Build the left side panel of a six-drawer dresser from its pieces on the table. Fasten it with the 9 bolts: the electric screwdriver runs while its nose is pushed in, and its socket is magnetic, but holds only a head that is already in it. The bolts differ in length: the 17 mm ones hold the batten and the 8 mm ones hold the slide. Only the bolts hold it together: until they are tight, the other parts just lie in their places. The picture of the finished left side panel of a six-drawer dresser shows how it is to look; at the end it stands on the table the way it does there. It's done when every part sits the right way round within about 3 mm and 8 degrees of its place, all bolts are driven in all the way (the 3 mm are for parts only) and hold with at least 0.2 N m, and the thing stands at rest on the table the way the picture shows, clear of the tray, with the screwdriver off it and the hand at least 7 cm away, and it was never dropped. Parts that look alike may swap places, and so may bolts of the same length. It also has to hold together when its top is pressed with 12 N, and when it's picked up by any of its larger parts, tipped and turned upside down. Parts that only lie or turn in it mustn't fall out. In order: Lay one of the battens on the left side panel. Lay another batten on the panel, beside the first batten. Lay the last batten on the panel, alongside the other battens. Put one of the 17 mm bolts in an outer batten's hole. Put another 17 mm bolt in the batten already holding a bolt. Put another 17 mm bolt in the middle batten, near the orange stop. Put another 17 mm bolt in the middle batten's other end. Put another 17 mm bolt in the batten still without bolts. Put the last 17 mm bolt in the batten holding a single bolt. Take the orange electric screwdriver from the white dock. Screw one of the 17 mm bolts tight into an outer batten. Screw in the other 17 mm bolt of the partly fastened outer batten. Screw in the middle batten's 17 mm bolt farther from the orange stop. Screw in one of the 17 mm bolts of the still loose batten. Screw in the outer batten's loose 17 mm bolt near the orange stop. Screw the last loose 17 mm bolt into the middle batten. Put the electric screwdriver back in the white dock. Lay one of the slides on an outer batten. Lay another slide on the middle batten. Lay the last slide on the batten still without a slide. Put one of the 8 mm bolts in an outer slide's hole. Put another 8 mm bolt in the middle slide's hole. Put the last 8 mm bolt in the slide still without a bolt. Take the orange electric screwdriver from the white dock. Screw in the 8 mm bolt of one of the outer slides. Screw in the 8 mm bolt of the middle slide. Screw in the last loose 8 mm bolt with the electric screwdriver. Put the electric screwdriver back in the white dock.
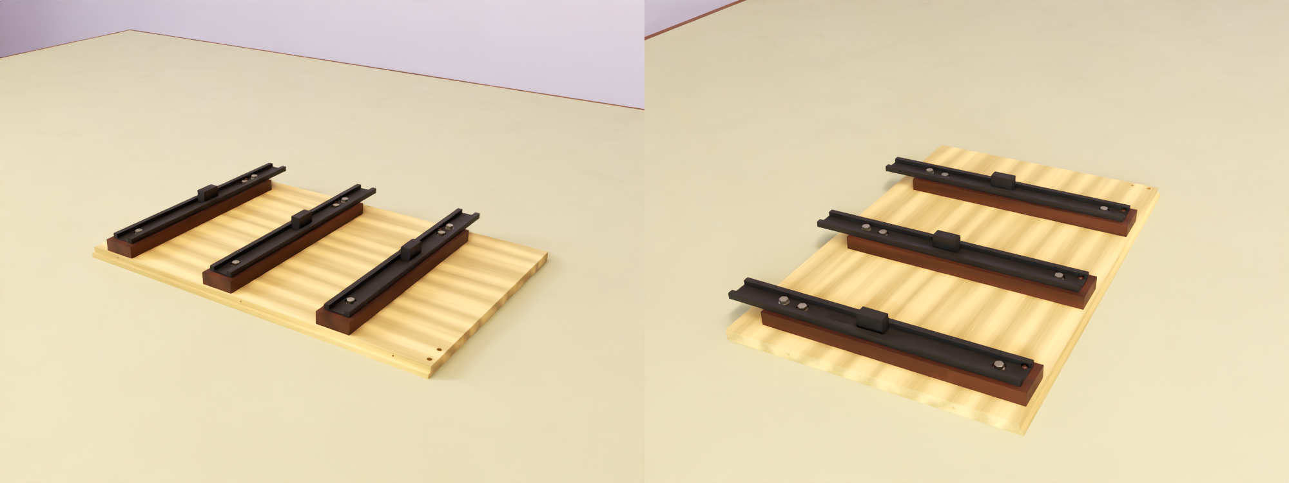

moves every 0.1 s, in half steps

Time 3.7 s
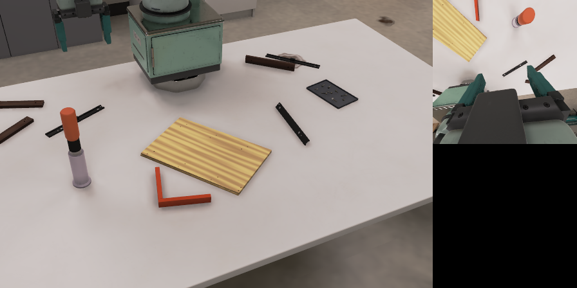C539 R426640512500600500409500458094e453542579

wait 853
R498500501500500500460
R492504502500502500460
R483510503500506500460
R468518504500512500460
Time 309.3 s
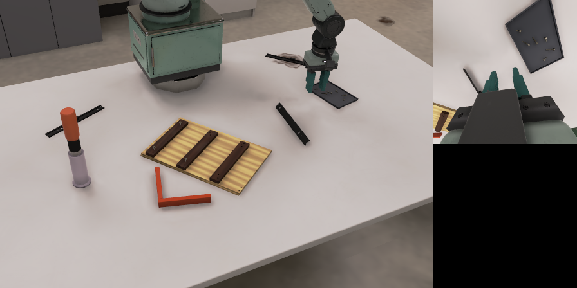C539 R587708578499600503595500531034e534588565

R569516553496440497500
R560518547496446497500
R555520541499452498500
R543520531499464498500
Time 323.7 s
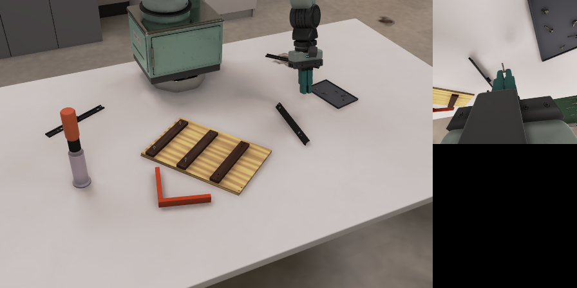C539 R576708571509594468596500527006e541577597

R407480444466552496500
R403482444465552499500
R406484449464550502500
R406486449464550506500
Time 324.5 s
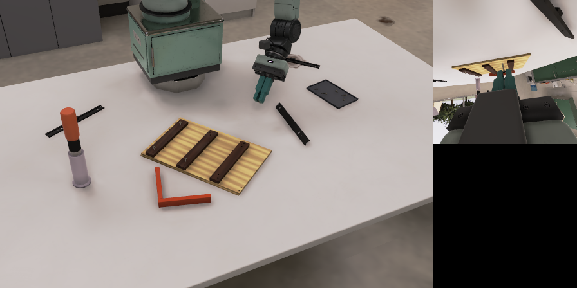C539 R534701547461564434586500449006e547585611

R417496453472552520500
R421496452474550523500
R421500452477550524500
R421502452480548525500
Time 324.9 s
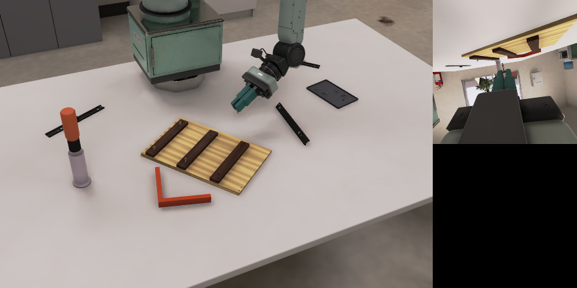C539 R517701537428543445561500421006e551597599

R423506456481548527500
R431510463485544527500
R444516469490536524500
R454520475494528517500
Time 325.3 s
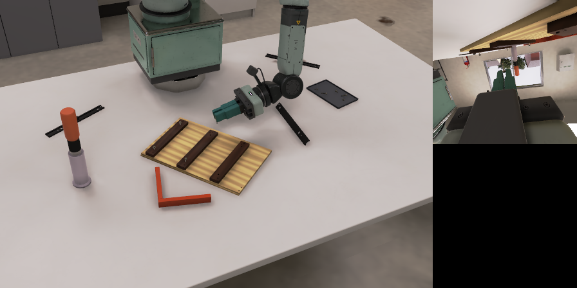C539 R503703529409523467534500406006e551613582

R471522484495518512500
R486518492497510506500
R494514497
R496510497
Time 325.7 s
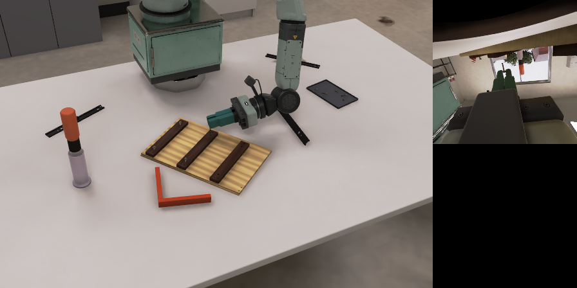C539 R500707528406519473527500404006e550621577

R501506497
R502502499
hold
hold
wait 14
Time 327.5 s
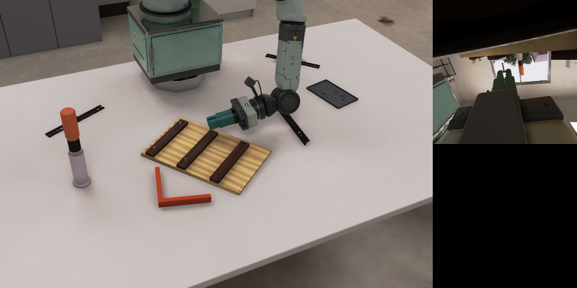C539 R500707527406519473528500404006e550622577

R500504500
R501506497
R499510498
R499510498
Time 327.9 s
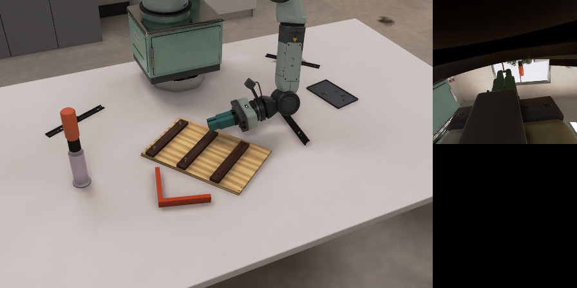C539 R500709527406519473528500404006e550623576

R500508500
R500506500
R500506500
hold
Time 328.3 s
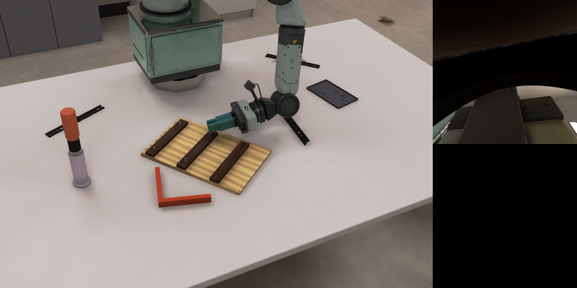C539 R500710527406519473528500404006e550625576

R500502500
hold
R500502500
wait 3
R500502500
hold
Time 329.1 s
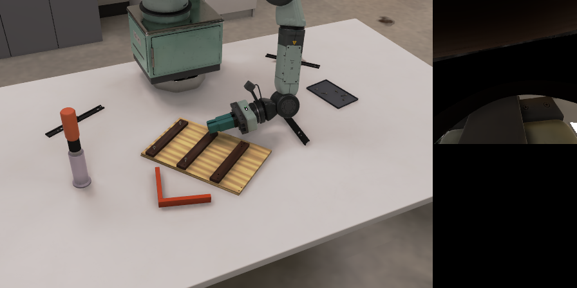C539 R500711527406519473528500404006e550625576

R500502500
R500502500
hold
hold
hold
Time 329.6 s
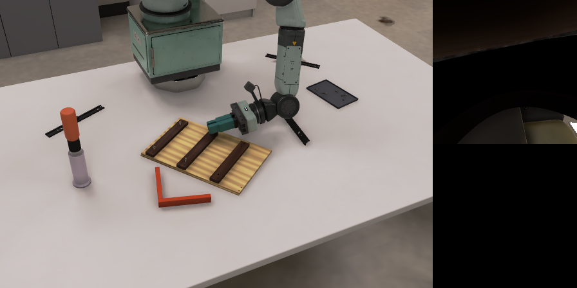C539 R500711527406519473528500404006e550625576

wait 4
R500500500500500500524
hold
hold
hold
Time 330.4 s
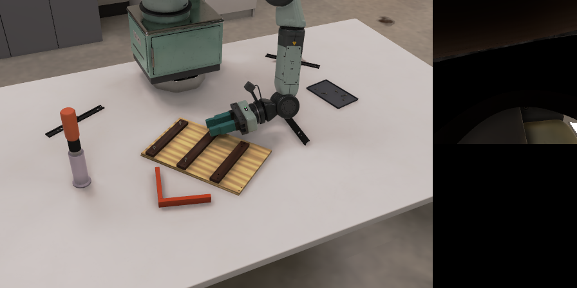C539 R500711527406519473528500404030e550625576

hold
hold
hold
hold
